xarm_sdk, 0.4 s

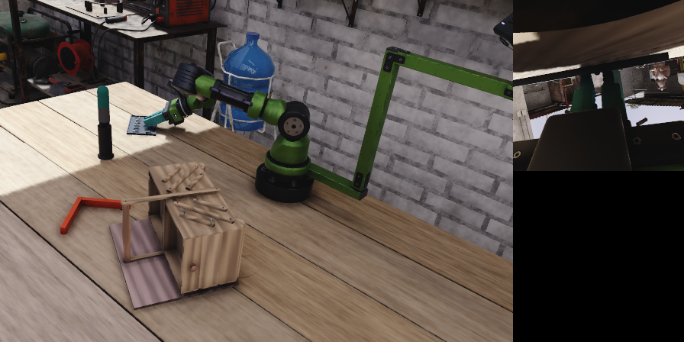R 49 -552 23, 59 -64 -48, 74 68 0, 12. Camera 1016 626 708, -71 -51 -49, -63 77 12
arm.set_servo_cartesian([48.5, -552.3, 22.9, 179.5, 61.2, 132.1])
arm.set_gripper_position(110)

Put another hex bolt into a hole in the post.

arm.set_servo_cartesian([50.1, -553.8, 20.2, 179.6, 61.3, 132.2])
arm.set_gripper_position(1)
